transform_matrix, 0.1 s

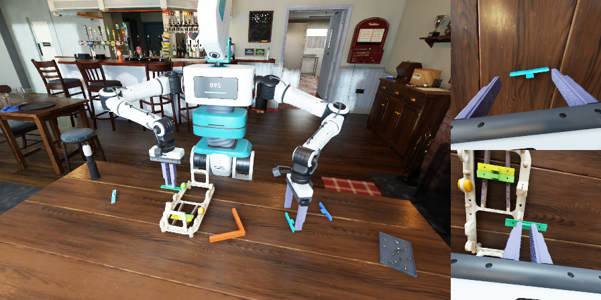R 410 -136 106, -1 0 -100, -2 -100 0, 17. L 437 371 50, 0 0 -100, -97 -25 0, 108. Base. Camera 1105 233 644, -88 -17 -45, -19 98 1
right matrix: 1.000 -0.017 -0.009 0.410 -0.017 -1.000 0.000 -0.136 -0.009 0.000 -1.000 0.106; gripper: 0.017
left matrix: 0.253 -0.967 -0.002 0.437 -0.967 -0.253 -0.002 0.371 0.001 0.002 -1.000 0.050; gripper: 0.108
base: 0.000 0.000 0.000

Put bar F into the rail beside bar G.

right matrix: 1.000 -0.014 -0.001 0.441 -0.014 -1.000 0.003 -0.098 -0.001 -0.003 -1.000 0.105; gripper: 0.000
left matrix: 0.253 -0.967 -0.003 0.437 -0.967 -0.253 -0.001 0.371 0.001 0.003 -1.000 0.051
